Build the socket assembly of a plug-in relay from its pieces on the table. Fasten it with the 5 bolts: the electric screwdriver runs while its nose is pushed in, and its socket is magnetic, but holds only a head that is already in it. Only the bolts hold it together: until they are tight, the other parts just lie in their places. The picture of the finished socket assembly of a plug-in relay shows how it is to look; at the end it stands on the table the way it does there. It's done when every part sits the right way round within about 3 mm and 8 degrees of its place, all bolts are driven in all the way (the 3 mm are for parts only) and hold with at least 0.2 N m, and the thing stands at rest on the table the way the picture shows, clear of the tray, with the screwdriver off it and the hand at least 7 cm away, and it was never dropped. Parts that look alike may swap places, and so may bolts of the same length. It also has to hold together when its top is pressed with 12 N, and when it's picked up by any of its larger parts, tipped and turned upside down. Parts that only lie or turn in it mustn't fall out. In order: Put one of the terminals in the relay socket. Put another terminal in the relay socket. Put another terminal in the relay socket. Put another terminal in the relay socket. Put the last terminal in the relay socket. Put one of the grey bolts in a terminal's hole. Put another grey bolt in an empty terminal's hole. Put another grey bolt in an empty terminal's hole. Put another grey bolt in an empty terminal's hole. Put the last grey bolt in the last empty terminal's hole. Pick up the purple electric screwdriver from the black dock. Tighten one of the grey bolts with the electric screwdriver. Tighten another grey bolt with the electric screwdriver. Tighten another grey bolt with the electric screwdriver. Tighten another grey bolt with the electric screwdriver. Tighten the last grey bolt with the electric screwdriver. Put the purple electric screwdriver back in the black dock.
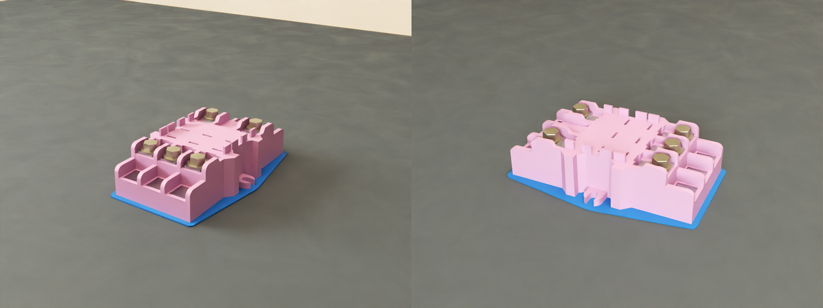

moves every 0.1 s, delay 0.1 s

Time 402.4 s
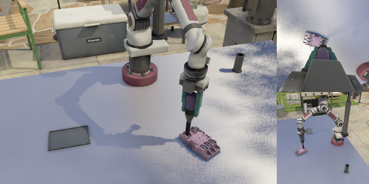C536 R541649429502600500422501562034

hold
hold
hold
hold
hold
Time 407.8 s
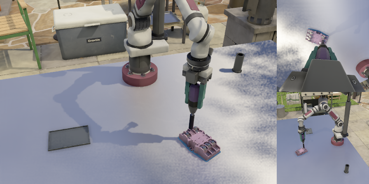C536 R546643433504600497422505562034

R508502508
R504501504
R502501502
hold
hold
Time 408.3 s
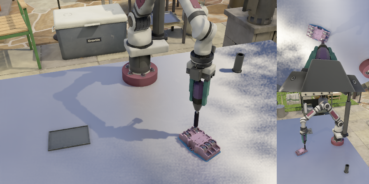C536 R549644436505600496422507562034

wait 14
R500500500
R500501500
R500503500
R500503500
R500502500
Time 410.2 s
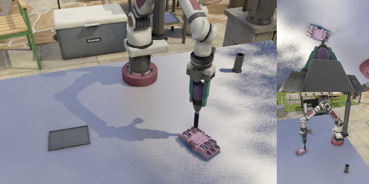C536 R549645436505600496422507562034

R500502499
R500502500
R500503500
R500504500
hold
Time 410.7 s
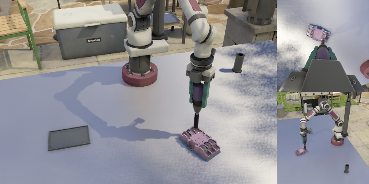C536 R549646436505600496422507562034

R499503500
hold
R500503500
R501503499501500501500
R502503499502500503500
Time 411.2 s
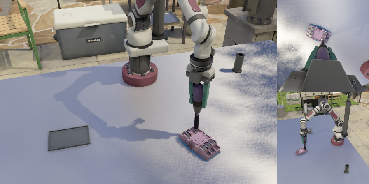C536 R549646436506600496422508562034

R502504499504500504500
R502504499
R501504500503500502500
R501504500502500502500
hold
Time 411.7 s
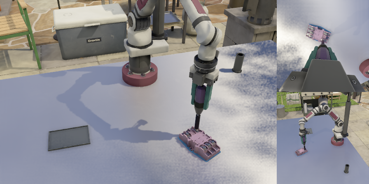C536 R550647435502600499422503562034

R500504501
hold
R499505501
hold
hold
R499505502
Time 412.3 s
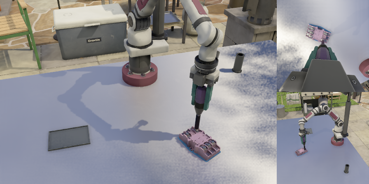C536 R550647434502600499422502562034

R500506502
hold
R499507501
R499507501
hold
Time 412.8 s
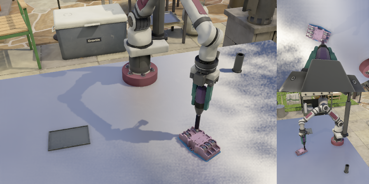C536 R550647435502600499422502562034

R499508502
hold
R500499500500500500500
hold
hold
hold
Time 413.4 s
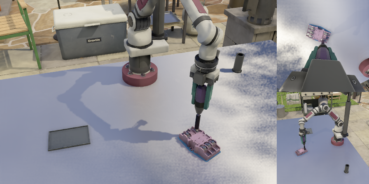C536 R550646434502600499422502562034

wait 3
R500499500
R500495501
R500493501
R500491500
R498492498
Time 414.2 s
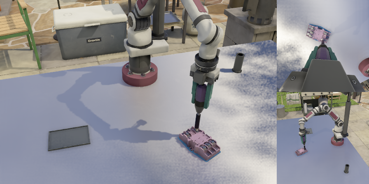C536 R550645435502600499422502562034

R496493496
R496494494
R496494494
R497496496
hold
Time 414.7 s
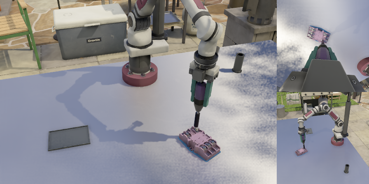C536 R549642432502600499422502562034

hold
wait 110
R500498500
R500496499
R504496499502500503500
R508498498505500506500
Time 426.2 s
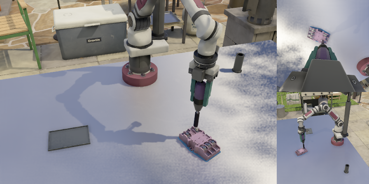C536 R549641432502600499422502562034

R513503496508500509500
R516508494510500511500
R514510494509500510500
R510509496506500507500
R505506498
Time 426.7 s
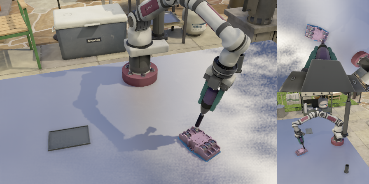C536 R555644430484598514424478561034

R502503499
hold
R500499500
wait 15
R500500501
hold
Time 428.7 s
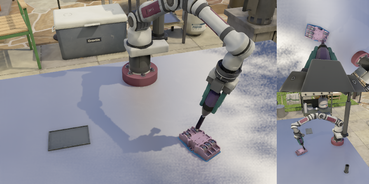C536 R556645430484598515424478561034

R499501502
hold
hold
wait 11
R500499499
hold
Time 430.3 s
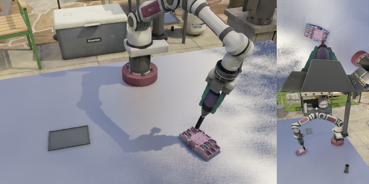C536 R555646430484598515424478561034

hold
hold
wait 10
R500501500
R500502500
R500503500
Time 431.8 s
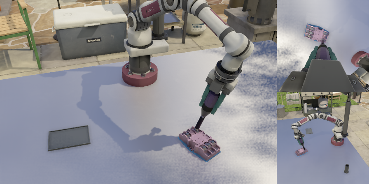C536 R555646430484598515424478561034

R500502500
R500502501
R499503501
R499503501
R499503500
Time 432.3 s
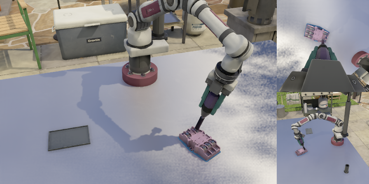C536 R555647430484598515424478561034

R500503500
R499503500
R498502501498500499500
R497501503497500498500
R496500504497500497500
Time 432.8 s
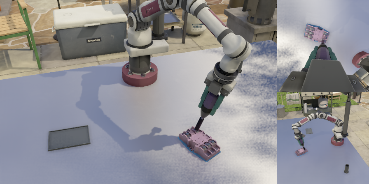C536 R555648430485598513423480561034

R496499503497500496500
R496499503497500496500
R497499503497500497500
R497500503497500497500
R496500503497500497500
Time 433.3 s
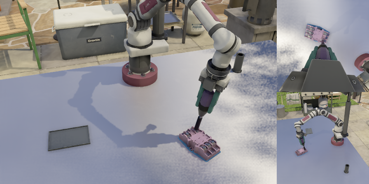C536 R553647432491599508422488562034

R496500503497500496500
R496500503497500496500
R497500503497500497500
R497500503497500497500
R497500503497500497500
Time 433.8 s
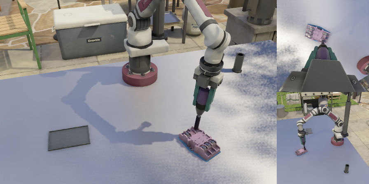C536 R551647434497600503422496562034

R496500503497500496500
R497501502
R499501501
hold
R500502500
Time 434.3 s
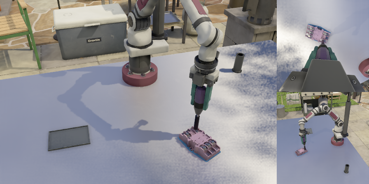C536 R550647435501600499422501562034

R500503500
hold
hold
R500503500
hold
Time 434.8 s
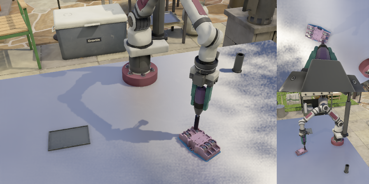C536 R550648435501600499422501562034

hold
R500503501
hold
R500503500
R500504500
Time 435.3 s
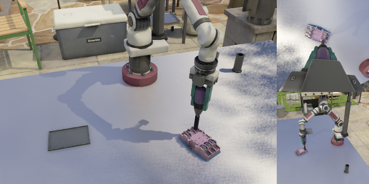C536 R550648435501600499422501562034

hold
hold
R500504500
hold
hold
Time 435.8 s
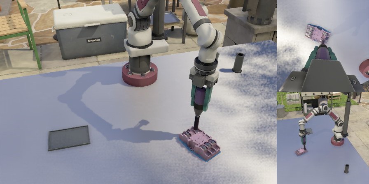C536 R550649435501600499422501562034

R500504500
hold
R500504500
R500504500
hold
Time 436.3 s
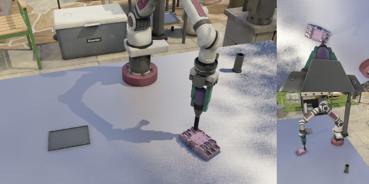C536 R550649435501600499422501562034

R500504500
hold
hold
hold
hold
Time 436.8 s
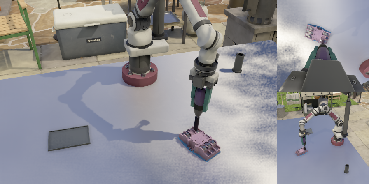C536 R550649435501600499422501562034

hold
hold
hold
hold
hold
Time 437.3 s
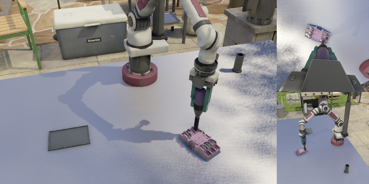C536 R550649435501600499421501562034

R500503500
hold
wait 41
R500500501
R501497501
R501493500
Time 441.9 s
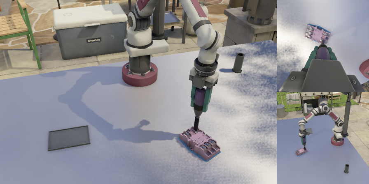C536 R550649435501600499422501562034

R500489500
R500485499
R500487499
R502488503
R506488509
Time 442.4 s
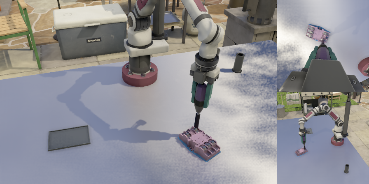C536 R550644435501600499422501562034

R511489516
R514490521
R516490525
R517490528
R520489531500499500500
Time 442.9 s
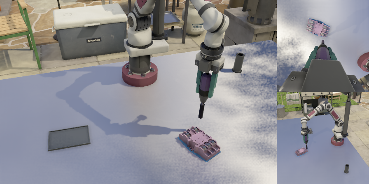C536 R555639443501600499422501562034

R523488534
R526487540501499499500
R527487545501499499500
R529488549
R532489550501499500500
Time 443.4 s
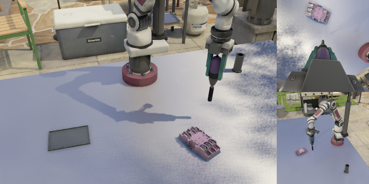C536 R567634462501600498421502561034

R535489552501498500500
R537490554
R537491556501499499500
R536492557501499499500
R535492557
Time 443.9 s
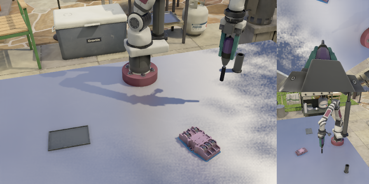C536 R584629489501600497420502559034

R534494555501499499500
R533495553502499499500
R532496551502498499500
R531498549
R530500546
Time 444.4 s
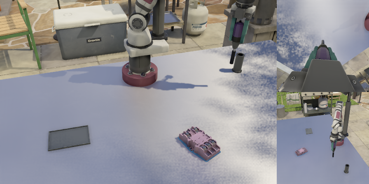C536 R601626516501600498418502558034

R527501542500499499500
R525501537
R522501533501499499500
R520501529
R518501524
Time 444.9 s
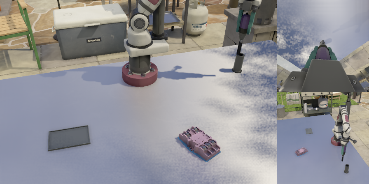C536 R614627538501600498417502556034

R515502521
R511505516500499500500
R508507511
R505506505
R502505502
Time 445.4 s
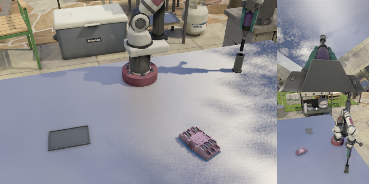C536 R620629547501600498417502556034

R500507501
R498511501
R498516500
R499520499
R499523499
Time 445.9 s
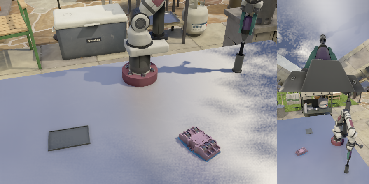C536 R620634547501600498417502555034

R500524499
R500523500
R500521500
R500519501
R500516501
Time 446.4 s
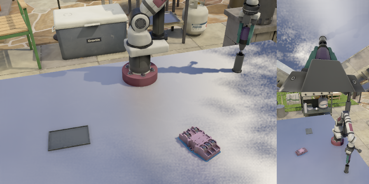C536 R620647547501600498417502555034

R500513500
R500510499
R500508500
R501506500
R501504500
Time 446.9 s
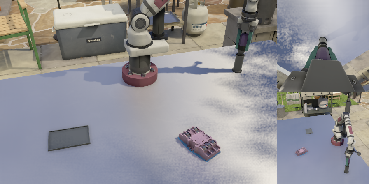C536 R620654547501600498417502555034

hold
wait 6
R500501500500500500524
hold
hold
hold
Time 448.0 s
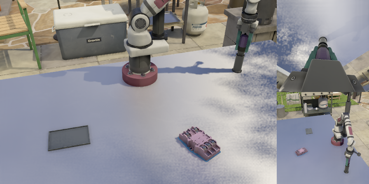C536 R620655547501600498417502555048

hold
hold
R500499500
R500495500
R500489500
R499482499
